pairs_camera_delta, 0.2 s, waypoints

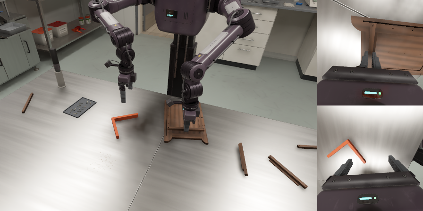R -154 -59 1093, -5 79 61, 16 -59 79, 110. L 125 100 1015, -5 79 62, 2 -62 79, 11. Base. Camera 1490, 4 -80 -60

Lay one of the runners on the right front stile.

R: position x=+0 y=+1 z=+1 rotation rx=+0.1 ry=-0.2 rz=-0.3 | L: position x=+0 y=+1 z=+1 rotation rx=+0.0 ry=+0.2 rz=+0.1 grip=-11
